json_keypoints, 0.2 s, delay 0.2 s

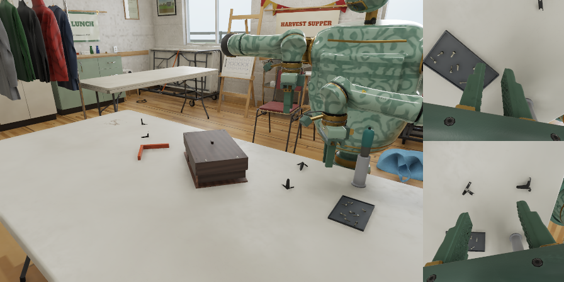R 375 -140 264, 0 1 -100, -95 -31 0, 56. L 450 41 140, 0 1 -100, -85 -53 0, 22. Base. Camera 1270 286 515, -70 -61 -36, -65 76 -1
{"right": {"points": [375.8, -140.9, 384.0, 411.7, -128.2, 264.0, 339.1, -151.7, 264.0]}, "left": {"points": [450.1, 39.5, 259.7, 432.1, 29.5, 139.7, 467.2, 51.7, 139.7]}, "base": [0.0, 0.0, 0.000]}

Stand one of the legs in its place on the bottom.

{"right": {"points": [414.3, -229.3, 372.3, 452.5, -231.8, 252.3, 376.3, -227.1, 252.3]}, "left": {"points": [455.6, -30.4, 226.8, 442.4, -46.3, 106.8, 469.0, -14.4, 106.8]}, "base": [0.0, -0.1, 0.000]}
